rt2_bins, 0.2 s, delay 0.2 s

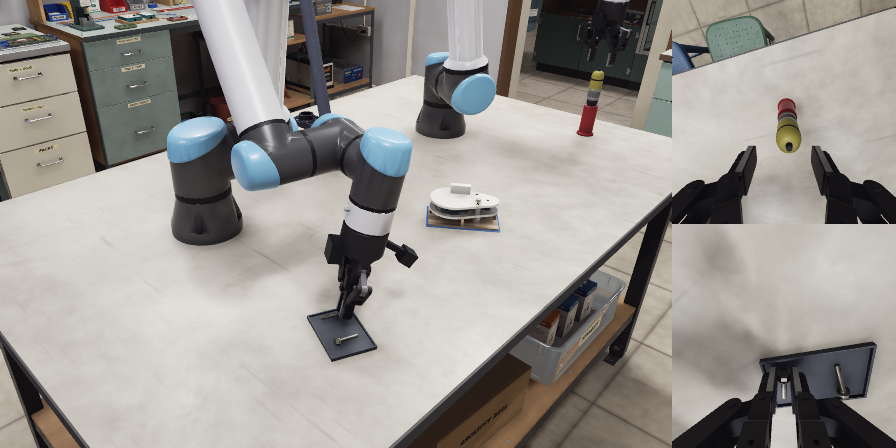R 482 -429 32, -11 -17 -98, 83 -55 1, 13. L 379 708 229, -1 0 -100, 96 -26 0, 56. Camera 1019 -997 628, -61 62 -50, 71 70 0

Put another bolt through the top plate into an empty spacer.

0 126 145 140 132 126 137 255 128 128 128 128 128 128 88
